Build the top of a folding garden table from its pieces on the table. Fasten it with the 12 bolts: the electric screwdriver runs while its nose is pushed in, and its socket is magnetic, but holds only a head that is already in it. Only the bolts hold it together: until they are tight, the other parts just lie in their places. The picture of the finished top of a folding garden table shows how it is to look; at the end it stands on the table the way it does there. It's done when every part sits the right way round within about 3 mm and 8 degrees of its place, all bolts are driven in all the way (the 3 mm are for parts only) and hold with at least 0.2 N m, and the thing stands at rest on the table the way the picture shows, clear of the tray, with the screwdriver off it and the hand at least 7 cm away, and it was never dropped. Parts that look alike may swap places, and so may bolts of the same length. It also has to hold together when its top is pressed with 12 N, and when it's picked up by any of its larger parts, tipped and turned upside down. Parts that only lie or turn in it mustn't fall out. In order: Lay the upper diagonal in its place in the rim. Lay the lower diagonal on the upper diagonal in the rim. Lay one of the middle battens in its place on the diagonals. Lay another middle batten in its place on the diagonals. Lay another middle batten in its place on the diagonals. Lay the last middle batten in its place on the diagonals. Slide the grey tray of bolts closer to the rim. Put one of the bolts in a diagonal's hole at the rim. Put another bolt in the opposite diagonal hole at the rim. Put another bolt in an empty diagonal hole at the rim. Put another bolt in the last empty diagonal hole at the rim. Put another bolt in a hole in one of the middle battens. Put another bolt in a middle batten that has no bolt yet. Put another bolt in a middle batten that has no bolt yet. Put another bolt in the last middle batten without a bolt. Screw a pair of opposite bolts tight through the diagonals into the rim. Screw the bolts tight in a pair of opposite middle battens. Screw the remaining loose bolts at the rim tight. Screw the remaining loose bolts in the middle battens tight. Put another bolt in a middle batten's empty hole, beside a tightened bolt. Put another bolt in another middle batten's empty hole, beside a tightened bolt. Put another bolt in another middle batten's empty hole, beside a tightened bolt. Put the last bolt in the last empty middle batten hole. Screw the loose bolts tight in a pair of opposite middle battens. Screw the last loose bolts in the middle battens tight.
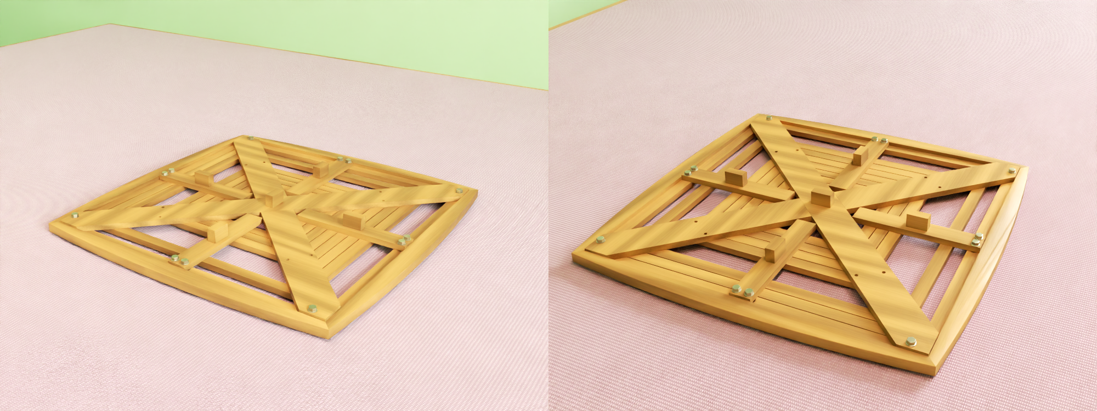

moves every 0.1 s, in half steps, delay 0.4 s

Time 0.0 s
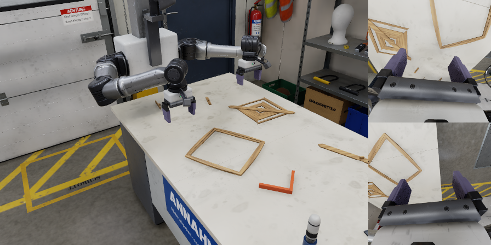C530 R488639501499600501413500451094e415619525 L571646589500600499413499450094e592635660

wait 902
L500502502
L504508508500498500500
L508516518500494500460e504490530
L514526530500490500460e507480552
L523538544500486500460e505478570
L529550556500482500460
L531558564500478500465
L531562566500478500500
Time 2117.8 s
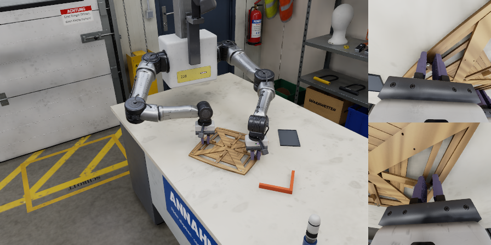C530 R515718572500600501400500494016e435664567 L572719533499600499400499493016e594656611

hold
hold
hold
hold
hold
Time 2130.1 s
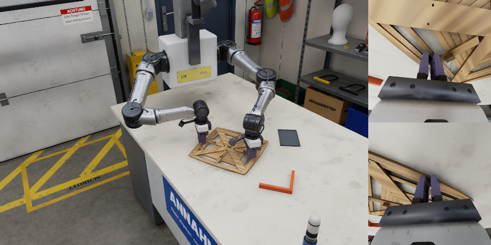C530 R512718576501600501487499599010e430673570 L567719537499600501487499599009e597656612

R508500486500396500500 L508500486500396500500
R510500486500390500506 L510498486500388500507
R512498488500388500500 L512500490500388500500e494500498
R514498494500388500500e516472490 L514500494500388500500
R516500498500388500500 L516498496500388500500
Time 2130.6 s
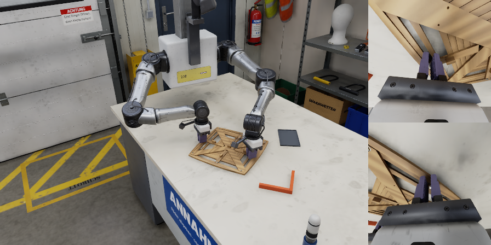C530 R512718575501600501459499591010e430671570 L567719536499600501459499591009e596656611

R516500500500388500500 L516500500500390500500
R510502500500422500500 L512502502500422500500
R504500502500468500500 L506500502500468500500
L500500500
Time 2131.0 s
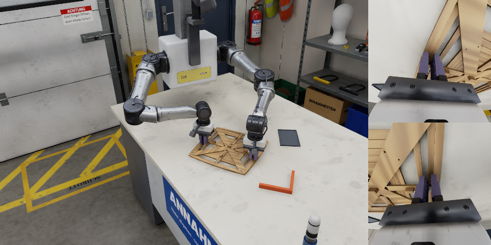C530 R514718573500600501405499530015e433666567 L571719533499600500404499529014e594656611

hold
hold
hold
R500500500
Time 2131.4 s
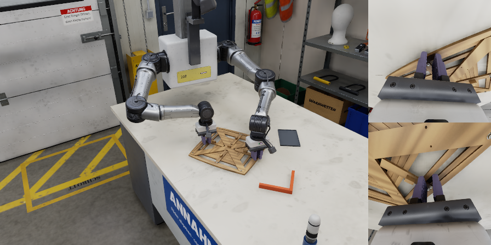C530 R516718572499600501403500474016e435663566 L574719534499600499404499473016e595656611

hold
hold
hold
hold
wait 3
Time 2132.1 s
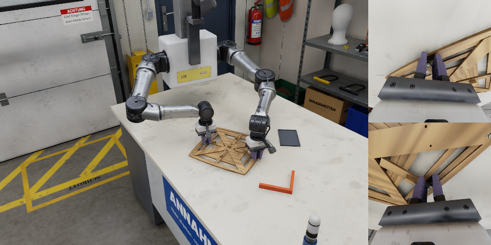C530 R516718572499600501403500474016e435663566 L573719534499600499404499474016e595656611

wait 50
R500500500502500500494 L500500500500498500494
hold
R502500498500500500490 L500500500500500500490
hold
hold
hold
hold
hold
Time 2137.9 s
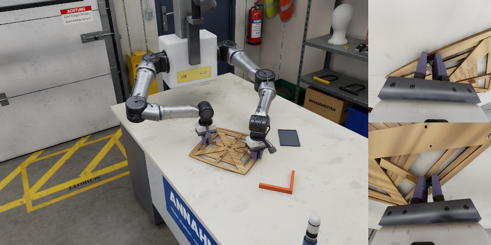C530 R516718572499600501403500474006e436663566 L573719534499600499404499473013e595656611

R496500500500518500500 L498500500500518500500
R490500500500560500500 L492502500500562500500
R486502500500596500500 L486502500500598500500e494496496
R484500504500610500500 L484502502500610500500
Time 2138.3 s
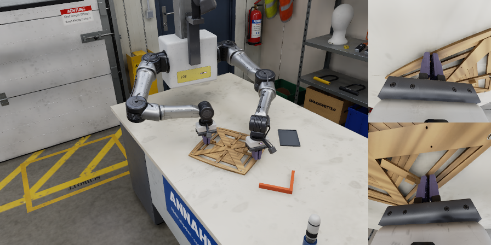C530 R516718572499600501403500474005e436663566 L573719534499600499404499473005e595656611

R484500506500612500500 L484502506500612500500
R488500510500612500500 L486502508500612500500e506498502
R490500512500612500500 L490502512500612500500
R492500514500612500500 L492502514500612500500
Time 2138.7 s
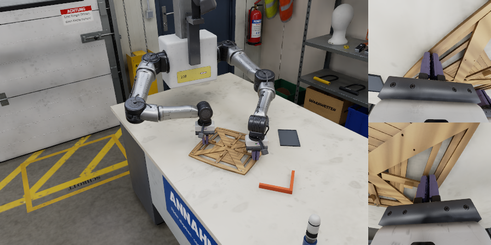C530 R515718572500600501401500515005e434665567 L571719533499600499401499515005e594656611

R496500512500596500500e494514510 L496500512500594502500e512496506
R498500506500552500500 L498500508500550502500
R500500502500514500514 L500500502500514500505
R500500500500500500505
